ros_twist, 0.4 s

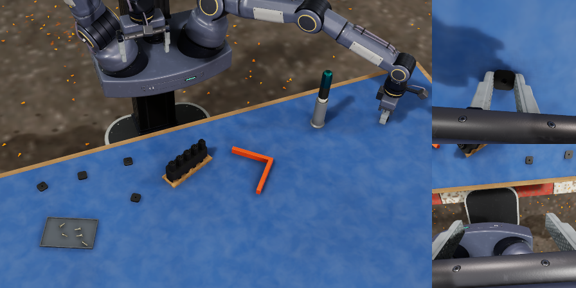R 356 -124 364, -1 -1 -100, 0 -100 1, 110. L 537 613 12, -1 0 -100, 67 -74 0, 27. Base. Camera 1579 -388 1469, -59 23 -77, 35 94 1

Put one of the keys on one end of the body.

right_twist: {linear: {x: 0.001, y: -0.097, z: 0.001}, angular: {x: 0.00, y: 0.00, z: 0.00}}
right_gripper: {position: 0.110}
left_twist: {linear: {x: -0.025, y: -0.017, z: 0.073}, angular: {x: 0.01, y: -0.01, z: -0.04}}
left_gripper: {position: 0.000}
cmd_vel: {linear: {x: 0.000, y: 0.000}, angular: {z: 0.000}}
